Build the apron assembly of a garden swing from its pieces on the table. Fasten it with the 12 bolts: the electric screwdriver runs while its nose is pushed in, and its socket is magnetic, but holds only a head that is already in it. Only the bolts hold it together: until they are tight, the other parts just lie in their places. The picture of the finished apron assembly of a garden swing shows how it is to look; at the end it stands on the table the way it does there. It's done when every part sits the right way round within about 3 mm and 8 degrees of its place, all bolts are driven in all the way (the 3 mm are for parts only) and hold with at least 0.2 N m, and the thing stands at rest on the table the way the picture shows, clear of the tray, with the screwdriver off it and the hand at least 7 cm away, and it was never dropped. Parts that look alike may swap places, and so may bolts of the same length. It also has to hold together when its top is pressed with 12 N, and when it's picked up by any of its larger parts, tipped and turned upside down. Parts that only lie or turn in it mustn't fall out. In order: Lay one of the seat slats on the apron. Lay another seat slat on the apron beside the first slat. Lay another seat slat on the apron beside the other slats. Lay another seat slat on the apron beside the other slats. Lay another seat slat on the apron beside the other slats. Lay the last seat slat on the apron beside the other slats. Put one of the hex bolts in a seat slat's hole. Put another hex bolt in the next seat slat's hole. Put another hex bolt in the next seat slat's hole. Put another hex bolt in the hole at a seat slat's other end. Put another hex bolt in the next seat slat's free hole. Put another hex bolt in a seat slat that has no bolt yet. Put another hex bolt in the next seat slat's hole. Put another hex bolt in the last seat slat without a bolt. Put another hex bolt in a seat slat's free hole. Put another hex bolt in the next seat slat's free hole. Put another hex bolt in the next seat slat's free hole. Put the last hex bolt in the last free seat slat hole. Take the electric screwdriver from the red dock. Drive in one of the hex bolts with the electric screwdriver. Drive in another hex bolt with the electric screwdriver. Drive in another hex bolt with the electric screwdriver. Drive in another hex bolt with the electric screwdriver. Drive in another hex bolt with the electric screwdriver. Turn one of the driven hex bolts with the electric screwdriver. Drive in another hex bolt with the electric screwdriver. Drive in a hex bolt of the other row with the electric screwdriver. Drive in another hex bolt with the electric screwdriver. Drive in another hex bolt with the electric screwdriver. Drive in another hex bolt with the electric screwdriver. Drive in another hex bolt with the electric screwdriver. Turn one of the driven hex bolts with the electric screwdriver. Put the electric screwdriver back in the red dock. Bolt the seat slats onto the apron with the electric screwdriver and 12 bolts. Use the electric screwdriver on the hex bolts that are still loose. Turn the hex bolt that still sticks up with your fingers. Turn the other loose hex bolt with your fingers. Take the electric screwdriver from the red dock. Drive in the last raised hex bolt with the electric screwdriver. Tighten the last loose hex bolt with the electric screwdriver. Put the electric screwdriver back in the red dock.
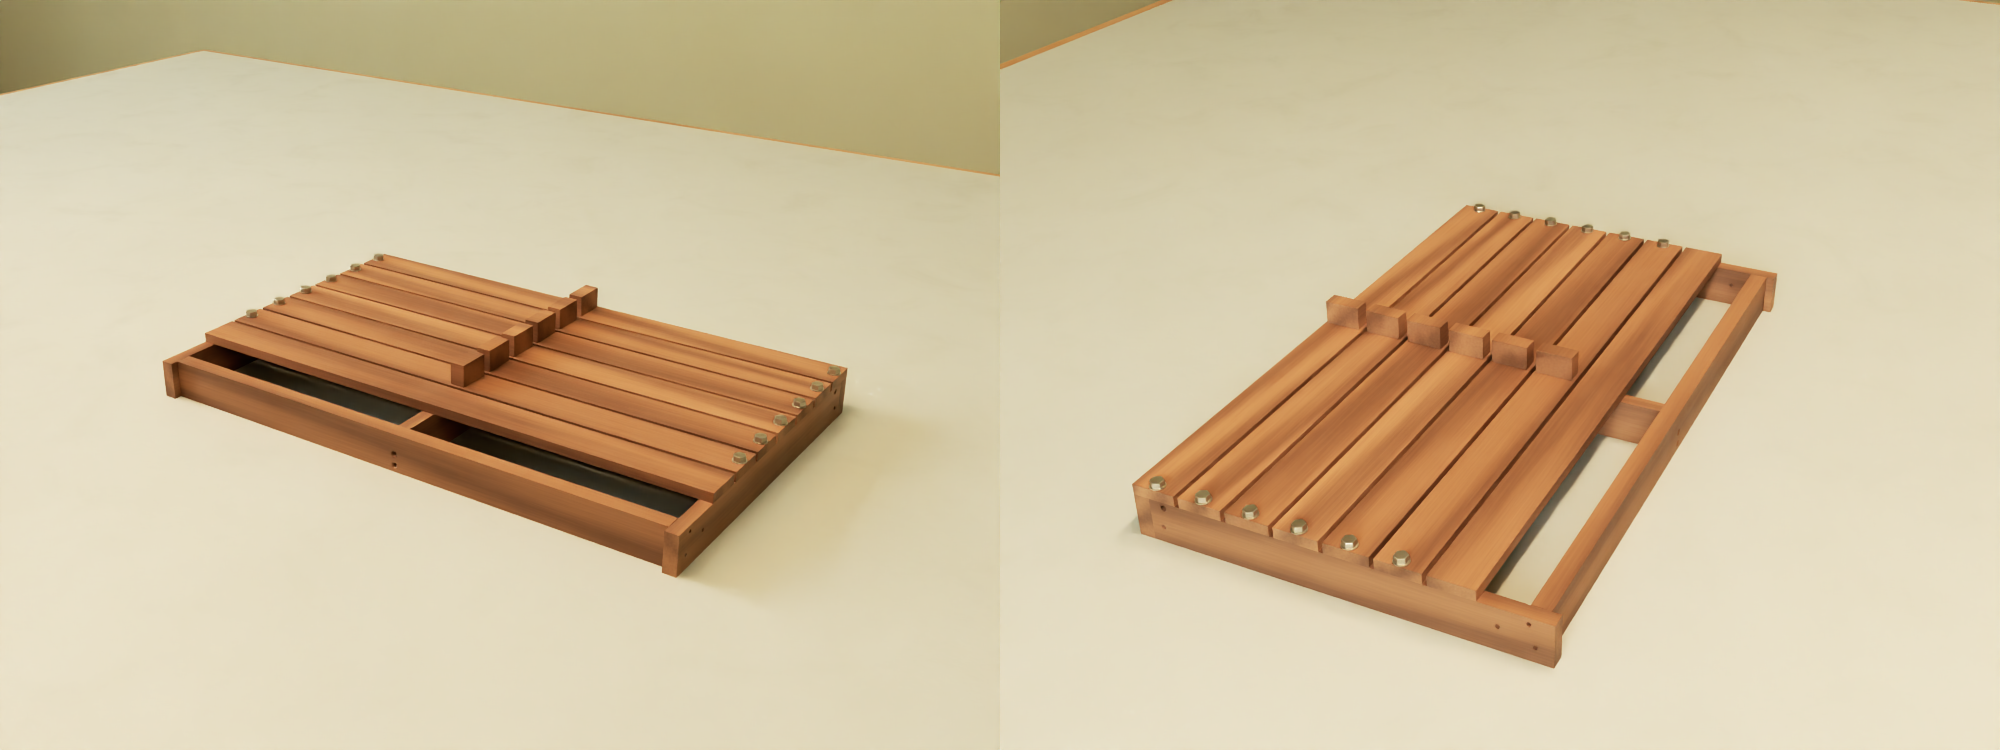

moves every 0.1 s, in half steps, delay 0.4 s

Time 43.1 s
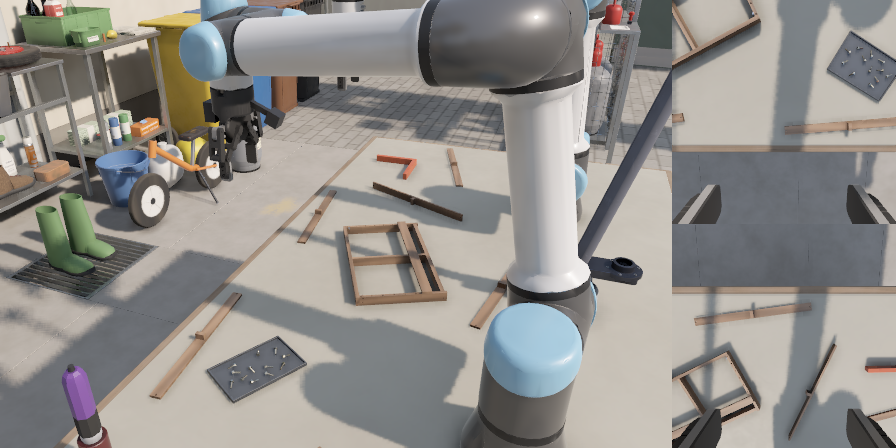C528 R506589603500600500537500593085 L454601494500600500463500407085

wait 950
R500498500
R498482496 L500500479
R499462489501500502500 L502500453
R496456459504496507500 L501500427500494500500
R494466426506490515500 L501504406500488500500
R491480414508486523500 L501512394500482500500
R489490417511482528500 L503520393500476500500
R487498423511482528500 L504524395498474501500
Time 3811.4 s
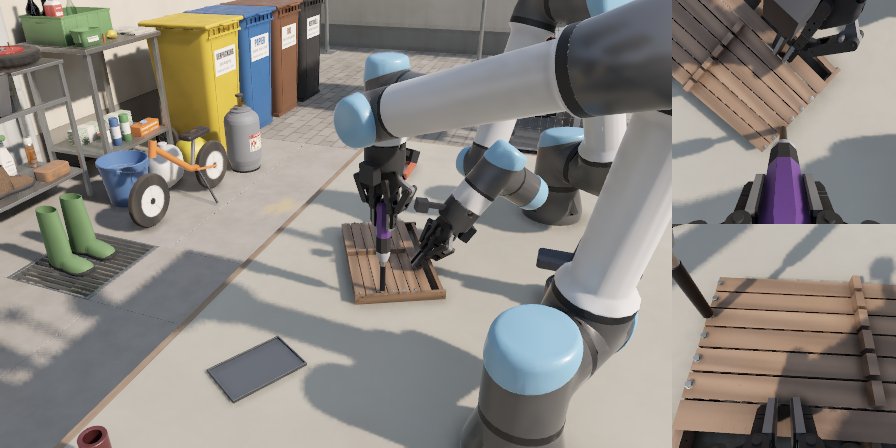C528 R542662512441580492485500599010 L521624489500600498575499434027

L495496496
L494498494
hold
hold
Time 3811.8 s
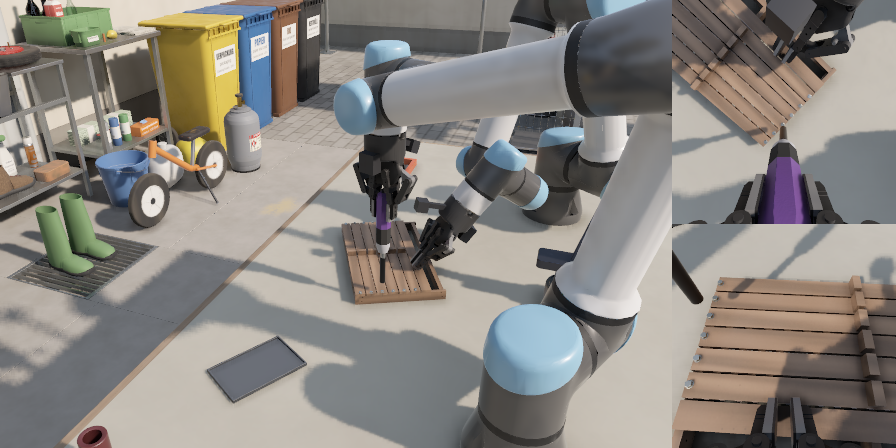C528 R542662512441580492485500599010 L521620489501600498575499434027

hold
hold
hold
hold
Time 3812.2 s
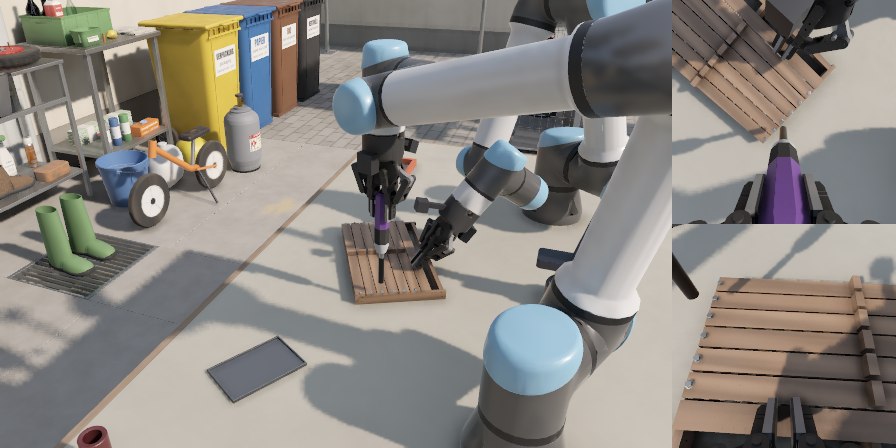C528 R542662512441580492485500599010 L520620488501600498575498434027

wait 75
L497490499
L495470496
L487452484500502500500
L465448462500504500500
L448452442499506498500
L436458433499510498500
L428464428498512501500
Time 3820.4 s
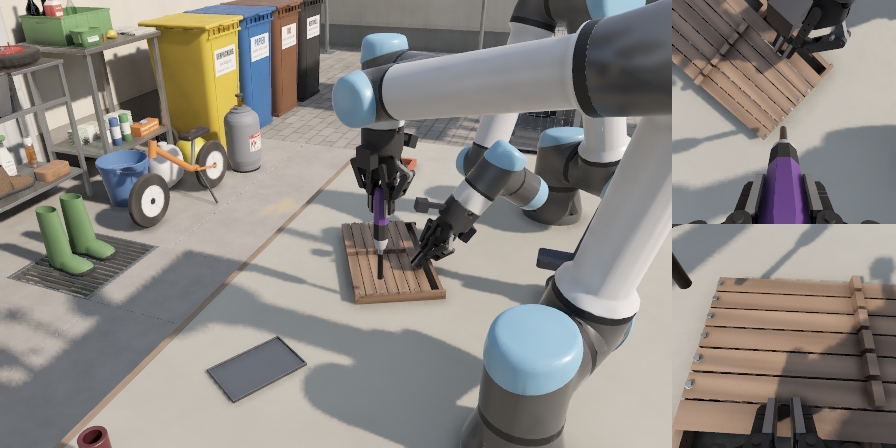C528 R542662512441580492485500599010 L519614486500600499574499433027

L426472424498512501500
R500508500 L426476424498514501500
R500484500 L426476427498514501500
R500456504501500497500 L426476427498514501500
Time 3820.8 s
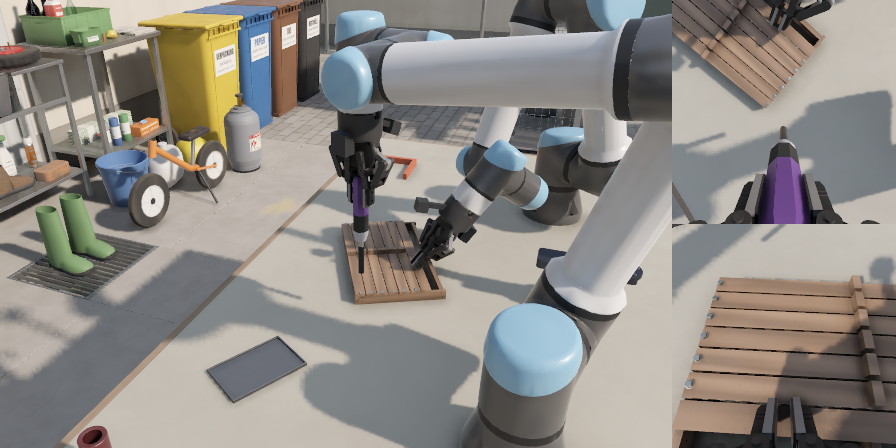C528 R542662512441580492485500599010 L506605473501600499570499428027

R502432520502500495500 L425480425498514501500
R505426543501500490500 L424482423498514501500
R511432567502500483500 L423484426497512499500
R514446584505500479520 L422484429498512501500
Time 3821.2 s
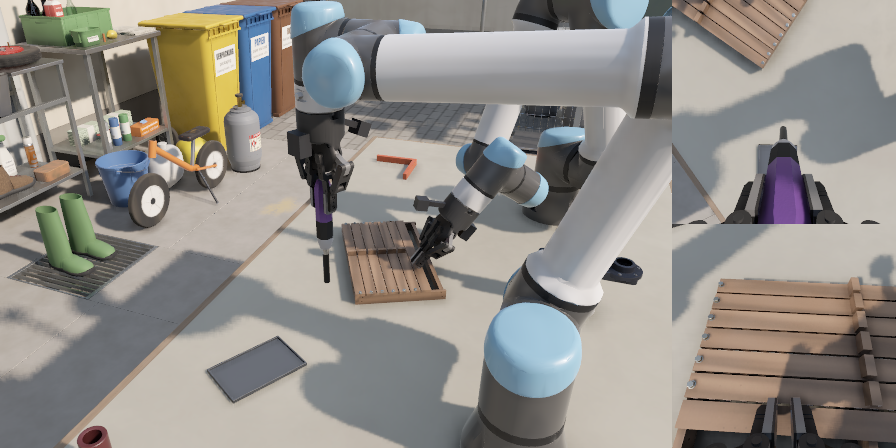C528 R542658512442581492485499599010 L490600457501600500562499422027

R519454592504500477500 L421486427498514501500
R521462596504500477500 L421486427498514501500
R518468595505502477500 L424486428498514501500
R515470594505502477500 L427486428498514501500
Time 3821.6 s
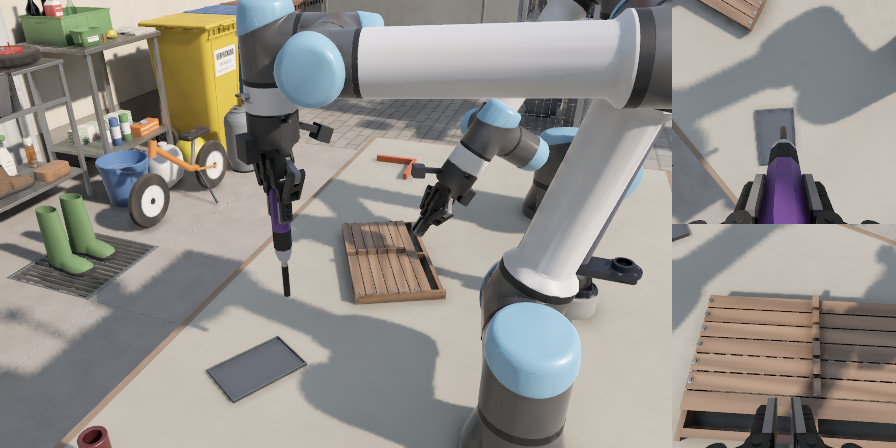C528 R544644525451587493485499599011 L474597441501600500554499416027

R516472596505500477500 L428488428498512501500
R515474599505500477500 L429488429498512501500
R514474600505502477500 L429490432498514501500
R514474600505502477500 L429492432500514500500
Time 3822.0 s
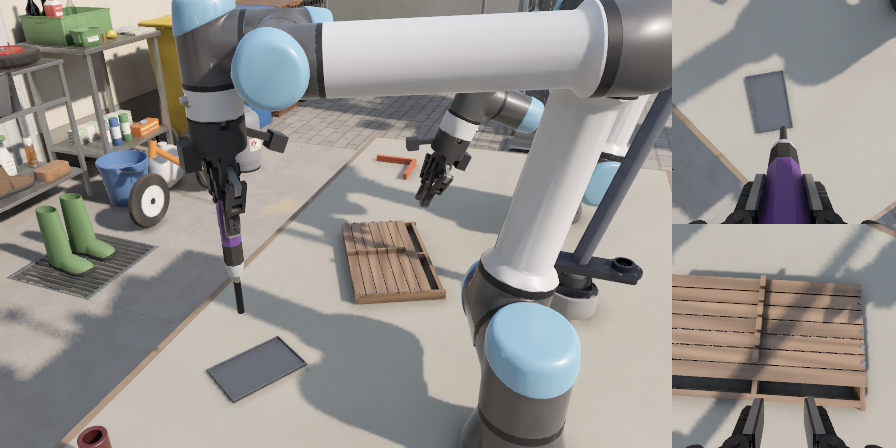C528 R548636546465594495485500599030 L457594425501600500545499411027

R515474601505500477500 L431494433500512500500
R516474603505500477500 L431494428500512500500
R516480601505500477500 L432496426498514501500
R517490593505500479500 L432502426498514501500
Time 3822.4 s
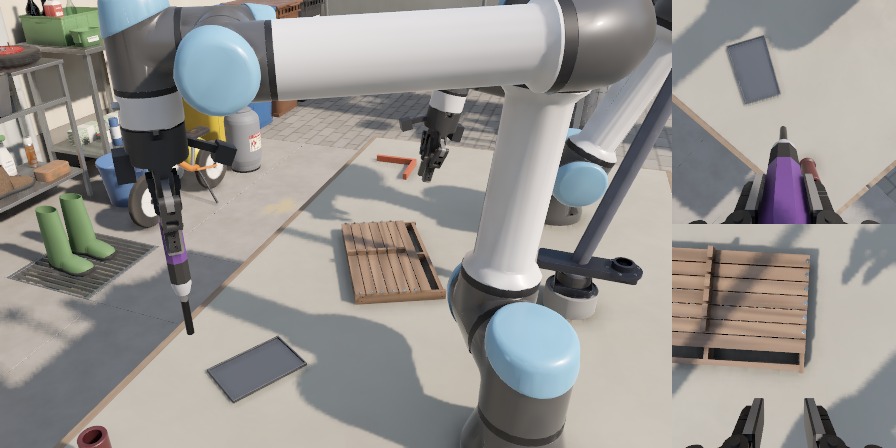C528 R552631567481598497485501599030 L442592410501600499536499407027

R516508587505500484500 L429510429498510501500
R513526570505500488500 L437526439500508500500
R507538537 L458550457
R501534513503500496500 L479562475499502503500
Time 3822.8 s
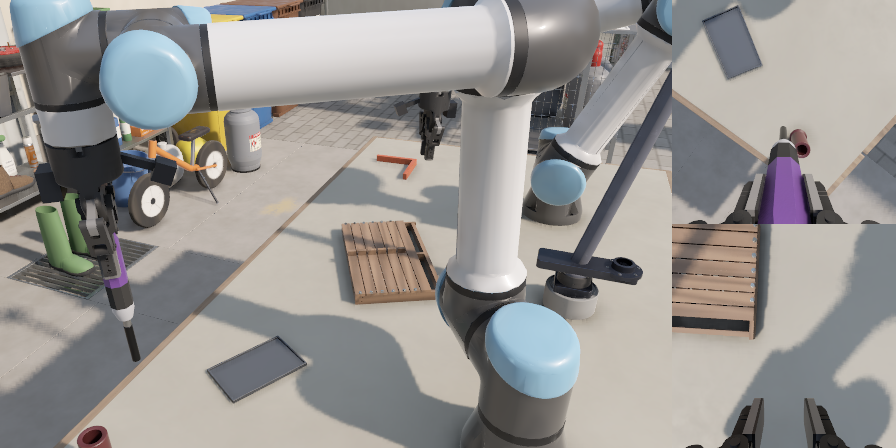C528 R556626588496600498485501599030 L427591394501600499526499403027

R498518505 L492558489
L499542498
L502518504500500500500
R499502498 L502502504
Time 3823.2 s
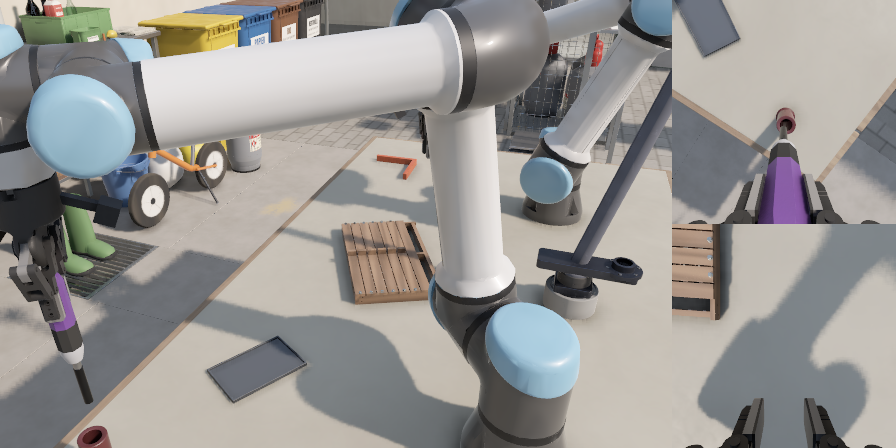C528 R557633597501600500485501599030 L417601384501600499522499402027

hold
hold
hold
hold
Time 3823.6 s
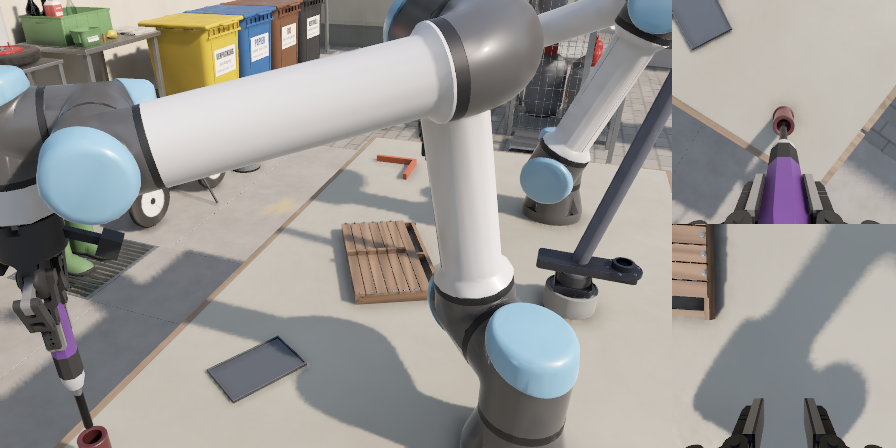C528 R557633598501600500485500599030 L416606384500600499522499402027

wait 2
L502504499
L502512499
L502526499498500501500
L503542501
L501554502
L500556500
